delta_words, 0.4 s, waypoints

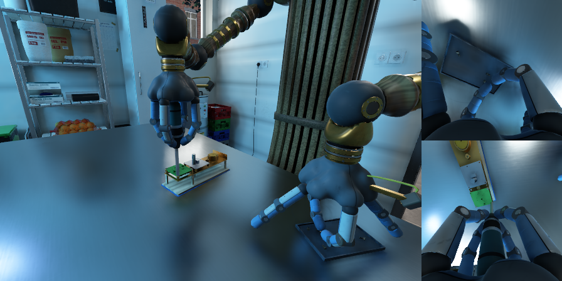R -95 170 520, 0 100 0, -24 -1 -97, 24, tips 0 -21 178, 21 0 178, 0 23 178, -23 -1 178. L 251 326 342, 0 100 0, -8 0 -100, 8, tips 0 14 163, 146 0 158, 0 -13 163, -146 0 157. Base. Camera 345, 0 32 95, 100 -1 0

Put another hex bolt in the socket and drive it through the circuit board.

R down 5 away 1 tipaway 0 close 15t500529481i460501470m499461472r539501472 L right 0t500500500i500500500m500500501r500500500
